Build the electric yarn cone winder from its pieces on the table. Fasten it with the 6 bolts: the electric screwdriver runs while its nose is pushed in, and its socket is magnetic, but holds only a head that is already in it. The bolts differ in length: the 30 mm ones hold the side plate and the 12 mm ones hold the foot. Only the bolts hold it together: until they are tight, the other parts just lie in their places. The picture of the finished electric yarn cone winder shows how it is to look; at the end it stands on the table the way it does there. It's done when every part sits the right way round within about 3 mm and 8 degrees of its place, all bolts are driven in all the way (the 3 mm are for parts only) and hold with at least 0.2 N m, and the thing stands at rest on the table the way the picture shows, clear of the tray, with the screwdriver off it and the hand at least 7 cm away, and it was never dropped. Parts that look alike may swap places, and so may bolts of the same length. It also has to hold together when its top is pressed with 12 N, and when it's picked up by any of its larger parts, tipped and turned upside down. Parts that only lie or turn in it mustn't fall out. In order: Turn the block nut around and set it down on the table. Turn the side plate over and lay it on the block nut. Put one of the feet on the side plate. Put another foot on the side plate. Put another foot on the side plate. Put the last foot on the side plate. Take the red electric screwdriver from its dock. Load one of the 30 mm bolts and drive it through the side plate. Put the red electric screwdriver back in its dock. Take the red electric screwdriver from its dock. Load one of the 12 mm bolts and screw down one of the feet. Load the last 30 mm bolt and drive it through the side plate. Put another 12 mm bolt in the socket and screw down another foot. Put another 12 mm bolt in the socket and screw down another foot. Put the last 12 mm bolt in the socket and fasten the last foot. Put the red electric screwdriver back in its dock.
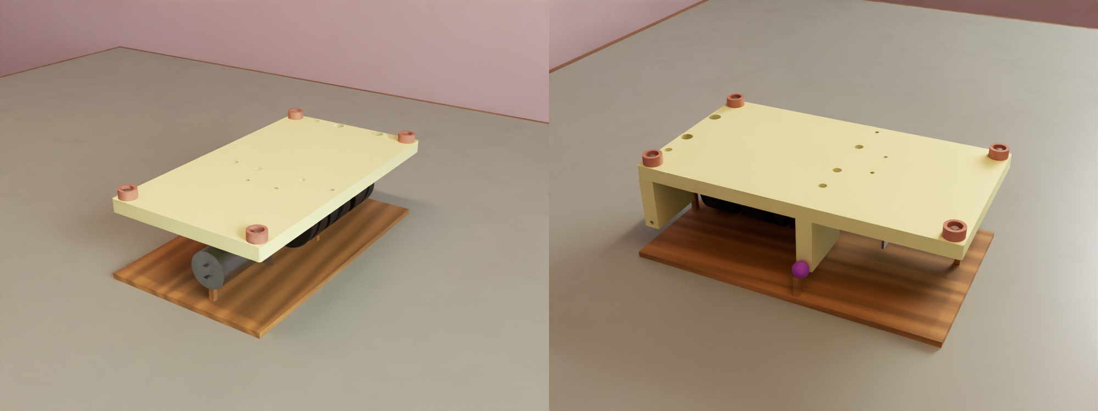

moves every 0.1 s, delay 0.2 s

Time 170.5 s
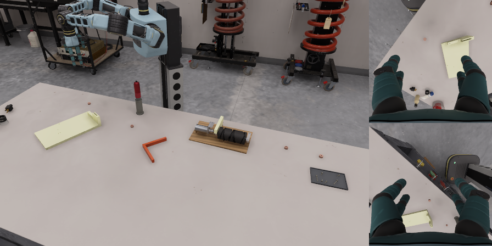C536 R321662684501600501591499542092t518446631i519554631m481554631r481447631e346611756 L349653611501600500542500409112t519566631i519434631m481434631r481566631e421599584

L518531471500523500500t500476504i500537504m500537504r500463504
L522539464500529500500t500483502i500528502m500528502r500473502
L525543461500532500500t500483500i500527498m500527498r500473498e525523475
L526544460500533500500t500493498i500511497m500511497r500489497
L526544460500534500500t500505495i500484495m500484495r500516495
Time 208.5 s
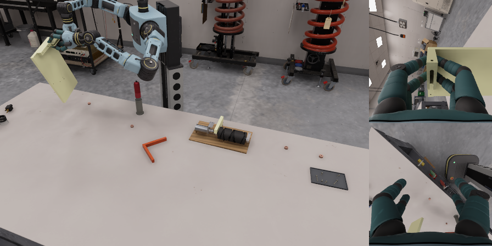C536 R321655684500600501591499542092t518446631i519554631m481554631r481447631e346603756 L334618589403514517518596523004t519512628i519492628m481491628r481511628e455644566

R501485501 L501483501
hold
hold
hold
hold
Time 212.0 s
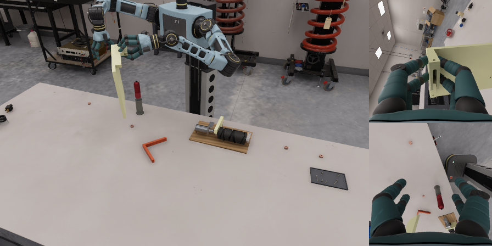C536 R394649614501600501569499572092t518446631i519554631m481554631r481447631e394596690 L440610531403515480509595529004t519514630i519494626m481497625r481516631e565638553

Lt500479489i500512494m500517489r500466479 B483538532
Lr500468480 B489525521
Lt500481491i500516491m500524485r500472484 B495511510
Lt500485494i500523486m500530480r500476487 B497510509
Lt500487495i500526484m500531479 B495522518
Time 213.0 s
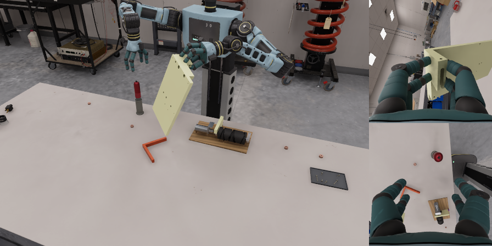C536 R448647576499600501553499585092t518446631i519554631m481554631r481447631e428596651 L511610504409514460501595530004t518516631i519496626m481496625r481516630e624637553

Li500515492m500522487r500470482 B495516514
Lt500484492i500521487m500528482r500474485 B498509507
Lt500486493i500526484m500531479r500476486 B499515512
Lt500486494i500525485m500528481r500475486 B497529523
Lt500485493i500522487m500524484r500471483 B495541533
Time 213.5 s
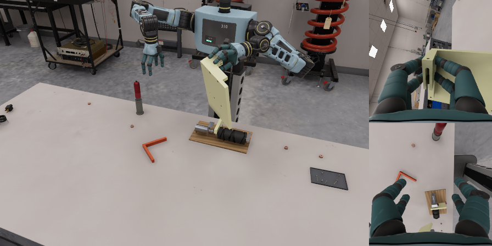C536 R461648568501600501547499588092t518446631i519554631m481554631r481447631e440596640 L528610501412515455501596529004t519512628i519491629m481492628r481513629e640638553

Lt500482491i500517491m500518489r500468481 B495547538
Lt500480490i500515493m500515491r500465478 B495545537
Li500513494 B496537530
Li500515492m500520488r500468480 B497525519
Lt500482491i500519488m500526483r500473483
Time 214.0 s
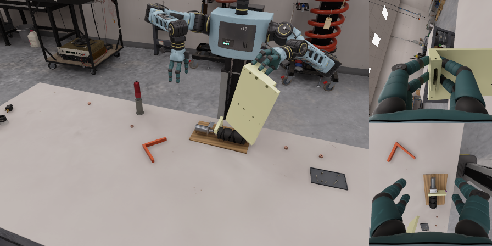C536 R499647546499600501535499593092t518446631i519554631m481554631r481447631e464596617 L575611488418514444496595529004t518513629i519492629m481490628r481511628e674637557

Lt500485492i500524485m500530480r500475485
Lt500486493
Li500523486m500527482
Lt500483492i500519489m500523486r500471482
Li500517491m500520488r500469481
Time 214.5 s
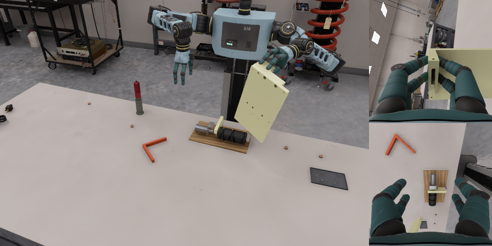C536 R498648546500600501535499594092t518446631i519554631m481554631r481447631e466596615 L574610488419514443496596529004t519513629i519493627m481494626r481514630e677638557

Lt500481491r500468480
Lr500469480
Lt500482491i500519489m500522486r500470481
Lt500483492i500520488m500524485r500471482
Li500521488
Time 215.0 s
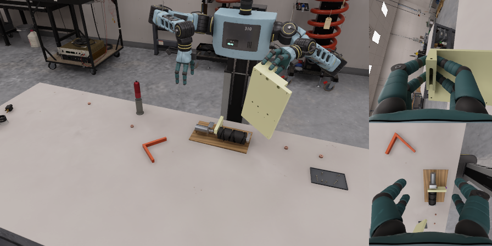C536 R500647546500600501534499594092t518446631i519554631m481554631r481447631e466596615 L576610488419514443496596529004t519512629i519491629m481491628r481512628e677637557

hold
hold
hold
Li500520488
hold
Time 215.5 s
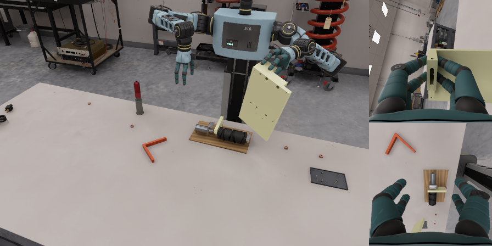C536 R500647546500600501534499594092t518446631i519554631m481554631r481447631e466596615 L576610488419514443496596529004t519512629i519492629m481491628r481512628e677638557

hold
hold
hold
hold
hold
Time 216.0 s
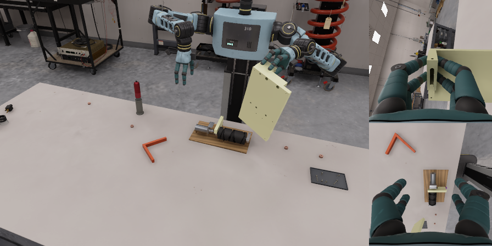C536 R500648546500600501534499594092t518446631i519554631m481554631r481447631e466596615 L576610488419514443496596529004t519512629i519492628m481492628r481512628e677638557

Lm500523486
hold
hold
hold
hold
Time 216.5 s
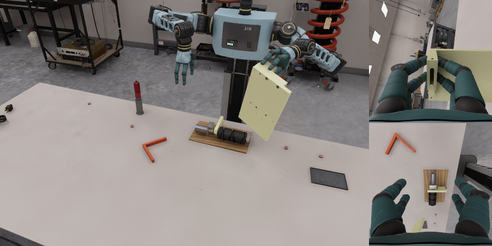C536 R500648546500600501534499594092t518446631i519554631m481554631r481447631e466596615 L576610488419514443496596529004t519512629i519492628m481492628r481512628e677638557

hold
hold
Lt500483491
hold
hold
hold
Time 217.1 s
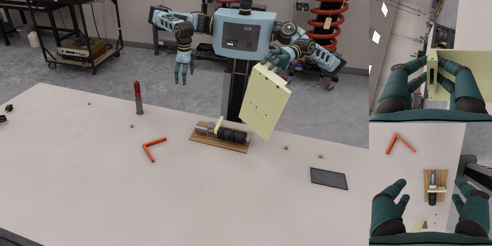C536 R500647546500600501534499594092t518446631i519554631m481554631r481447631e466596615 L576610488419514443496596529004t519512629i519492628m481492628r481512628e677638557

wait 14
Lm500522487
hold
hold
hold
hold
hold
hold
Rt500501500i500499500m500499500
R503498501497503499500t500503501i500496501m500496501r500504501 L495498504500502500500
R508497498492506497500t500507501i500490501m500490501r500510501 L488499507500504500500
R514495495486512494500t500511501i500483501m500483501r500517501 L479500510500507500500
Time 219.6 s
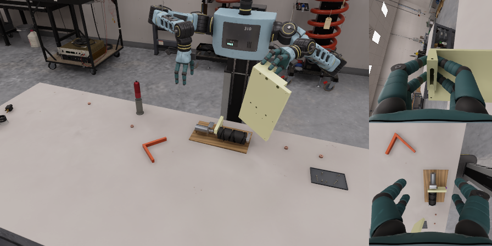C536 R500647546500600500535500594090t518447631i519553632m481553631r481447632e466596615 L576610488419514443496596529004t519512629i519492628m481491628r481512628e677638557

R520493493480516491500t500513500i500481500m500481500r500519500 L470501513499510500500
R523492492477519488500t500497499i500504499m500504499r500495499 L464502515499513501500
R525491491475521485500t500495499i500508499m500508499r500491499 L461503517499514501500
R526490490475521483500t500493499i500512499m500512499 L460503517500514501500
R527490490476521482500t500499500i500504499m500504499r500496499 L459504517500514500500i500521488
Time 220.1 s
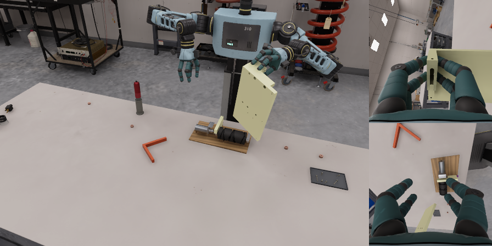C536 R508645542509596475555517582074t518453632i519544632m481544632r481456632e463598621 L564612492412514455500596529004t519512629i519492628m481491628r481512628e670640553

R528490490476520480500e492507518 L464503516500512500500
R528490491476519479500t500502500m500499500 L472502513499510500500
R529491492476517477500t500503500i500497500m500496500r500503500 L482500510499507500500
R529492492477516476500t500508500i500489500m500488500r500511500
R529493491478515474500t500514499i500479499m500479499r500521499
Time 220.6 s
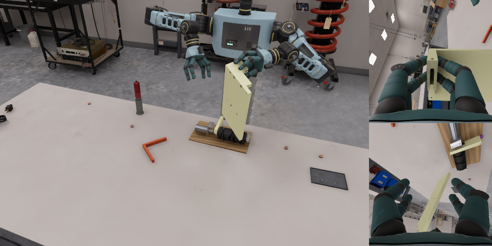C536 R518642536520579442580522556078t518453631i519547631m481547631r481453631e459601628 L551614497406514469505596529004t519512629i519492628m481491628r481512628e661643549

R529493489478513473500t500516499i500476498m500476498r500524498
R529492488478511472500t500497500i500505500m500506500r500495500 L501498502
R530493487478510472500t500499500i500505500m500505500r500495500
R530495484480508473500t500490500i500515500m500515500r500485500
R529497479482507475500
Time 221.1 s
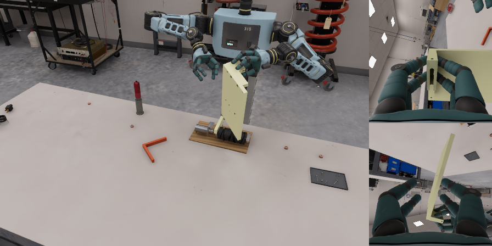C536 R529639530529549418593504535057t518462631i519535631m481535631r481465631e458609628 L550614498405514471505596529004t519512629i519492628m481491628r481512628e660643548

R523499478486505481500i500506500m500506500
R517501479
R510501486
R505501493 Lm500522488
hold
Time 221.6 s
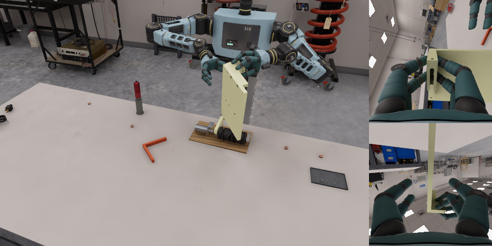C536 R538638522533528410595487530070t518457631i519543631m481543631r481457631e461621620 L550614498405514471505596529004t519512629i519492628m481491628r481512628e660643548

hold
Lm500522487
hold
hold
hold
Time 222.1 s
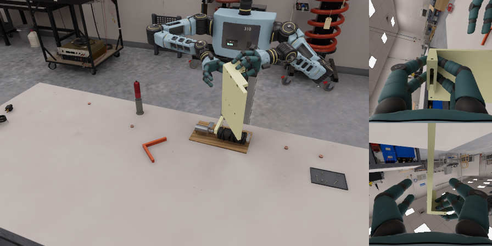C536 R538638521532527409594487530070t518457631i519543631m481543631r481457631e461622619 L550614498405514471505596529004t519512629i519492628m481491628r481512628e660643548

hold
hold
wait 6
Li500521487
hold
hold
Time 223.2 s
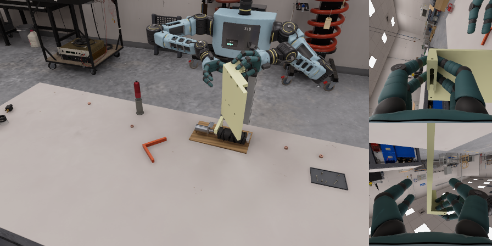C536 R538639521532527409594487530070t518457631i519543631m481543631r481457631e461622619 L550614498405514471505596529004t519512629i519492628m481491628r481512628e660643548

hold
hold
hold
hold
hold
hold
hold
hold
hold
Lr500471481
hold
hold
hold
hold
hold
hold
hold
hold
hold
hold
hold
hold
hold
hold
hold
hold
hold
hold
hold
Lm500521488
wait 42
R501499501
R501501497500500499500
R503503492500499498500i500499500
R504506486500498497500
R506508481500498497500t500502500m500499500r500502500
R509510475500499497500t500509500i500488500m500488500r500513500
R512510471t500516498i500477497m500477497r500524497
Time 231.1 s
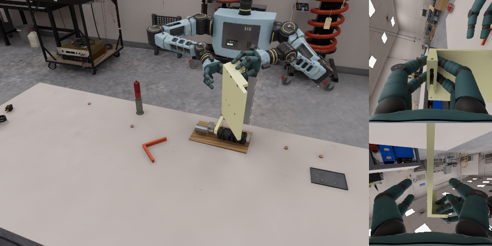C536 R540640517535526410594484531069t518457631i519543631m481543631r481457631e463623616 L550614498405514471505596529004t519512629i519492628m481491628r481512628e660643548

R514509469t500523496i500466492m500465492r500535492
R514508469t500521495i500470491m500470491r500530491e520503472
R512507472t500497502i500507502m500507502r500492502
R510506476t500491503i500516505m500517505
R508505482500500500500i500521505m500521505r500480505 Lr500473483
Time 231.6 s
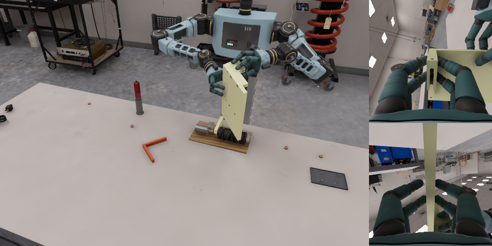C536 R544644504535526410593482532016t518481627i519513626m481513626r481486626e469625606 L550614497405514470505596528004t518513629i519493628m481490628r481511628e660643549

R506503489i500509502m500510502r500491502 Lm500523487
Rm500503500r500498500 Lr500472482
Ri500499500m500499500r500501500 Li500522487
hold
Rt500504501i500495500m500495500r500505500
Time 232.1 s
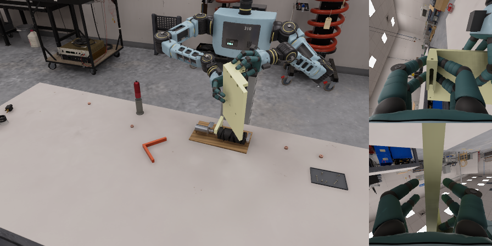C536 R547646499536526410593482532044t518470631i519531631m481531631r481469631e473626602 L550614498405514471505596529004t518512628i519492628m481491628r481512628e660643549

Ri500495500m500495500
Rt500504500i500495500m500495500r500505500
Rt500505500i500495500m500495500r500505500
Rt500502500i500498500m500498500r500502500
Rt500508498i500489497m500489497r500510497
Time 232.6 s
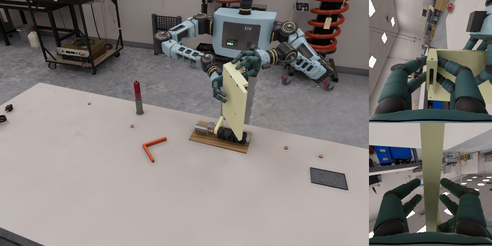C536 R547646499535526410593482532034t518475631i519525631m481525631r481474631e473626602 L550614498405514471505596529004t518512628i519492628m481491628r481512628e660643549

Rt500514495i500479492m500479492r500520493
Rt500516494i500476491m500476491r500523491
Rt500512496i500483494m500483494r500517494
Rt500514494i500479489m500479489r500523489 L500498502
Rt500515493i500477487m500477487r500525487
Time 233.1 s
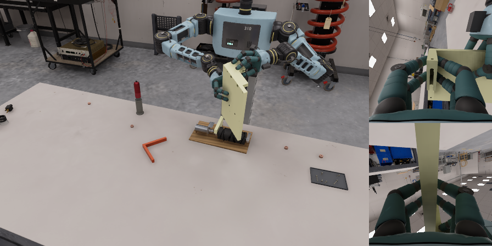C536 R547646499535526410593482532009t518487628i519512628m481512628r481487628e473626602 L550614498405514471505596529004t518512628i519492628m481491628r481512628e660643549

Ri500476487m500477487
hold
R500498502
hold
Lt500483492
hold
hold
Rt501514494
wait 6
L500499503500500500500t500491496i500512494m500512494r500485492
Lt500501500i500501500m500501500r500501500
Lt500502500i500498500m500498500r500502500
hold
Li500498500m500498500
Lt500502500i500496500m500496500r500502500
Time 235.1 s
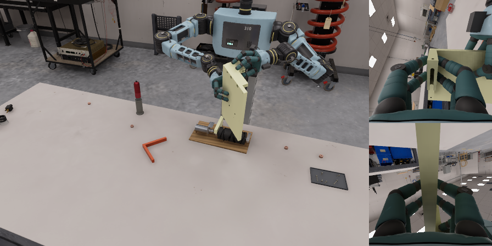C536 R547646499535526410593482532008t519487628i519511628m481511628r481487628e473626602 L550614498405514471505596529009t518515629i519490629m481489629r481515629e660643549

Lt500510501i500487501m500488501r500510501
Lt500513502i500487502m500488502r500513502
L500499502t500509502i500488502m500489502
Lt500503501r500504501
L502498503t500501501i500494501m500494501r500503501
L505498504t500501500
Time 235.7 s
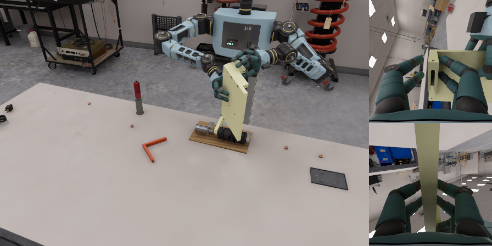C536 R547646498535526410593482532008t519487628i519511628m481511628r481487628e473626602 L550614498405514471505596529034t518527631i519477630m481477630r481526630e660643549

Rt499515494 L511497507t500503500i500495500m500495500r500503500
L520495510t500503500
L528493513r500502500
Rt500515493 L534492514
L534493514
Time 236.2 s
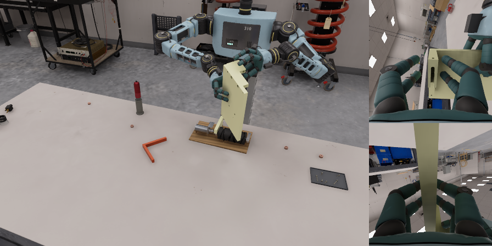C536 R547646498535526410593482532008t518487628i519511628m481511628r481487628e473626602 L554613499405514471505596529042t518529631i519471631m481471631r481529631e665642551

L529493512
L520495509
L511497506
hold
hold
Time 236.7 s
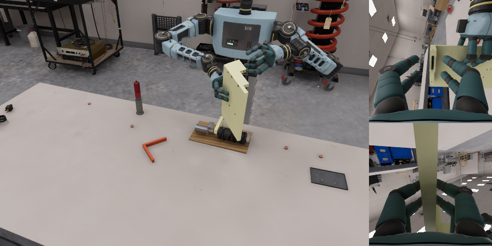C536 R547646499535526410593482532008t518487628i519511628m481511628r481487628e473626602 L565611503405514471505596529044t518530631i519470631m481470631r481530631e674640556

hold
Ri501477487
Ri501477487
Ri501477487
Ri501477487
Ri501477487
Ri501477487
Ri501477487
Ri501477487
Ri501477487
Ri501477487
Ri501477487
Ri501477487
Ri501477487
Ri501477487
Ri501477487m501477488
Ri501477487m501477488
Ri501477487r501524487
Ri501477487m501477487r501524487
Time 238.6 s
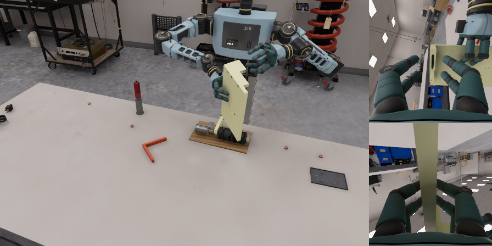C536 R547646498535526410593482532008t518487628i519511628m481511628r481488628e473626602 L566611503405514471505596529044t518530631i519470631m481470631r481530631e675640556

Ri501477487m501477487r501524486
Ri501477487m501477487r501525486
Ri501477487m501477487r501525486
Ri501477487m501477487r501525486
Ri501477487m501477487r501524486
Ri501477487m501477487r501524486
Ri501477487m501477487r501524486
Ri501477487m501477487r501524486
Ri501477487m501477487r501524486
Ri501477487m501477487r501524486
Ri501477487m501477487r501524486
Ri501477487m501477487r501524486
Ri501477487m501477487r501524486
Ri501477487m501477487r501524486
Ri501477487m501477486r501524486
Ri501477487m501477486r501524486
Ri501477487m501477486r501524486
Ri501477487m501477486r501525486
Ri501477487m501477487r501525486
Ri501478487m501477486r501525486
Ri501478487m501477486r501524486
Ri501478487m501477486r501524486
Ri501477487m501477486r501525486
Ri501478487m501477486r501525486
Ri501478487m501477486r501525486
Ri501478487m501477486r501525486
Ri501478487m501477486r501525486
Ri501478487m501477486r501525486
Ri501478487m501477486r501525486
Ri501478487m501477486r501525486
Ri501478487m501477486r501525486
Ri501478488m501477487r501525486
Ri501478488m501477487r501525486
Ri501478487m501477486r501525486
Ri501478487m501476486r501525486
Ri501478487m501476486r501525486
Ri501478487m501476486r501525486
Ri501478487m501477486r501525486
Ri501478487m501477486r501525486
Ri501478487m501476486r501525486
Ri501478488m501476486r501525486
Ri501478488m501476486r501525486
Ri501478488m501476486r501525486
Ri501478488m501476486r501525486
Ri501478488m501476486r501525486
Ri501478488m501476486r501525486
Ri501478488m501476486r501525486
Ri501478488m501476486r501525486
Ri501478488m501476486r501525486
Ri501478488m501476486r501525486
Ri501478488m501476486r501525486
Ri501478488m501476486r501525486
Ri501478488m501476486r501525486
Ri501478488m501476486r501525486
Ri501478488m501476486r501525486
Ri501478488m501476486r501525486
Ri501478488m501476486r501525486
Ri501478488m501476486r501525486
Ri501478488m501476486r501525486
Ri501478488m501476486r501525486
Ri501478488m501476486r501525486
Ri501478488m501476486r501525486
Ri501478488m501476486r501525486
Ri501478488m501476486r501525486
Ri501478488m501476486r501525486
Ri501478488m501476486r501525486
Ri501478488m501476486r501525486
Ri501478488m501476486r501525486
Ri501478488m501476486r501525486
Ri501478488m501476486r501525486
Ri501478488m501476486r501525486
Ri501478488m501476486r501525486
Ri501478488m501476486r501525486
Ri501478488m501476486r501525486
Ri501478488m501476486r501525486
Ri501478488m501476486r501525486
Ri501478488m501476486r501525486
Ri501478488m501476486r501525486
Ri501478488m501476486r501525486
Ri501478488m501476486r501525486
Ri501478488m501476486r501525486
Ri501478488m501476486r501525486
Ri501478488m501476486r501525486
Ri501478488m501476486r501525486
Ri501478488m501476486r501525486
Ri501478488m501476486r501525486
Ri501478488m501476486r501525486
Ri501478488m501476486r501525486
Ri501478488m501476486r501525486
Ri501478488m501476486r501525486
Ri501478488m501476486r501525486
Ri501478488m501476486r501525486
Ri501478488m501476486r501525486
Ri501478488m501476486r501525486
Ri501478488m501476485r501525485
Ri501478488m501476485r501525485
Ri501478488m501476485r501525485
Ri501478488m501476486r501525486
Ri501478488m501476486r501525486
Ri501478488m501476485r501525485
Ri501478488m501476485r501525485
Ri501478488m501476485r501525485
Ri501478488m501476485r501525485
Ri501478488m501476485r501525485
Ri501478488m501476485r501525485
Ri501478488m501476485r501525485
Ri501478488m501476485r501525485
Ri501478488m501476485r501525485
Ri501478488m501476485r501525485
Ri501478488m501476485r501525485
Ri501478488m501476485r501525485
Ri501478488m501476485r501525485 L501498503
R500498505499501503500i501478488m501476485r501525485 L508497505
R501499508499501508500i501478488m501476485r501525485 L519496508
R503500513498502514500i501478488m501476485r501525485 L535494511503500500500
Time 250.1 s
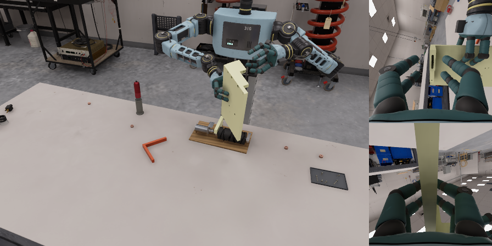C536 R547646498535526410593482532008t518487628i519511628m481511628r481487628e473626602 L566611503405514471505596529044t518530631i519470631m481470631r481530631e675640557

R505501516498503519500i501478488m501476485r501525485 L550492512507499500500
R506502519497504523500i501478488m501476485r501525485 L558492508516499500500
R506503520497505524500i501478488m501476485r501525485 L561493503526498500500e533472530
R506504521497505525500i501478488m501476485r501525485 L559499498533497500500
R505505521497505525500i501478488m501476485r501525485 L555506496538496500500
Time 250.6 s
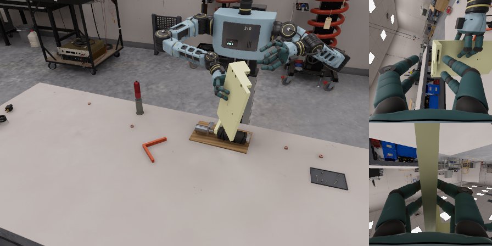C536 R548648503526530408596504528008t518487628i519511628m481511628r481488628e474622600 L583609506406517471504592539044t518530631i519470631m481470631r481530631e688633568

R505506521497505526500i501478488m501476486r501525486e512487487 L550516495540494500500
R506508521497505526500i501478488m501476486r501525486 L547524495541493499500
R505509521497505526500t500514494i501477488m501476486r501525486 L545533495541492498500e505503511
R505510522497505526500i501477488m501476486r501525486 L544539495542491498500
R505511524497505526500i501477487m501476485r501525485 L542545495542490497500
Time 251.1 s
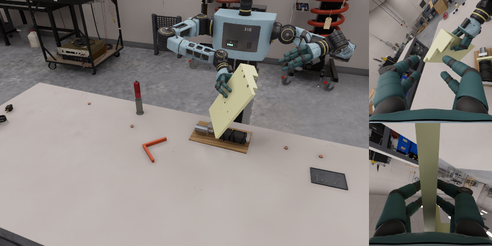C536 R550651511508532406590538521008t518488628i519511628m481511628r481488628e479618595 L604614504408530477499560580044t518530631i519470631m481470631r481530631e694629575

R506513525497505526500i502477487m501476485r501525485 L540548496541489497500
R506514525497505526500i502476487m501476486r501525486 L534542497535489496500
R507516525497505526500i502476487m501476486r501525486 L527533498528490496500
R507519526497505526500i502476487m501476486r501525486 L517522499518493497500
R507521526497505526500i502476486m501476485r501525485 L509511501510496498500
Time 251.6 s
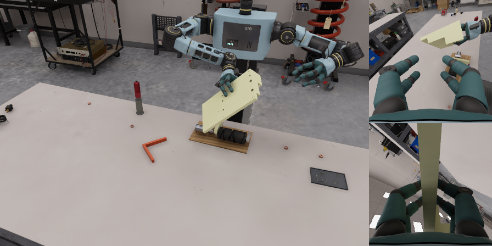C536 R552657519491529405573567514008t518488628i519512629m481511628r481488628e487617589 L619631501411543484488512599044t518530631i519470631m481470631r481530631e695631578

R506524526497505526500i502476486m502476485r502525485
R506527527497505526500i502476486m502476486r502525485
R507531527497505526500i502475486m502476486r502525485
R507535527497505526500i502475486m502476486r502525485
R507540527497505526500i502475486m502476486r502525485
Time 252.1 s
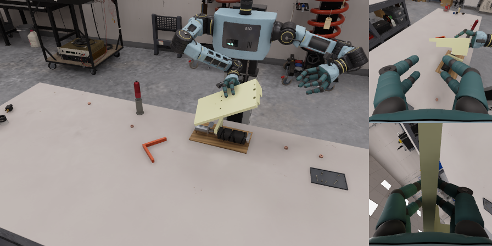C536 R554667529477520405546589507008t518489628i519512629m481511628r481488628e500622583 L623635500413547485483500599044t518530631i519470631m481470631r481530631e695631578

R507545526497505525500i502475486m502476486r502525485e539539498
R506547524498504522500i502475486m502476486r502525485e523559511
R504548521498504520500t499512494i502475485m502476485r502525485e511568521
R502546517499503515500i502475485m502476485r502525485e504565526
R501543513499502512500i502475485m502476486r502525485e504555527
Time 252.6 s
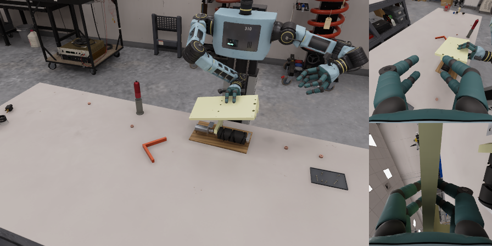C536 R557684538466507406515599501008t518489628i519513629m481511628r481488628e512640584 L623635500413547485483500599044t518530631i519470631m481470631r481530631e695630578

R501539509t500512494i502475485m502476486r502525485e503544525
R500535506i502475486m502476486r502525485e503536523
R500529504i502475486m502476486r502525485
R499522503i502475485m502476486r502525485e502520515
R499513502500499501500i502474485m502476486r502525485
